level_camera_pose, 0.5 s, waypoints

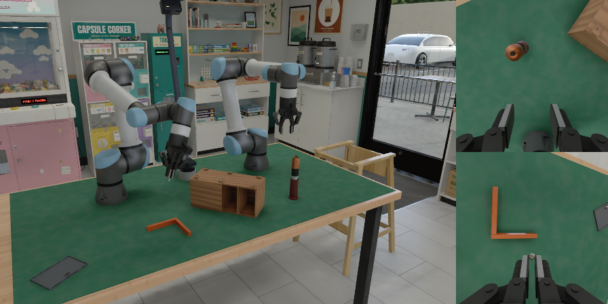R -225 525 1311, -22 91 -35, -72 -40 -56, 6. L 272 427 1609, 0 100 0, -98 0 -19, 40. Camera 758, 0 32 95, 100 0 0
R444631578478591465428460444006 L568607652500600500402500481040

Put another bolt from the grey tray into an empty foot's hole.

R476631608478590462404474494005
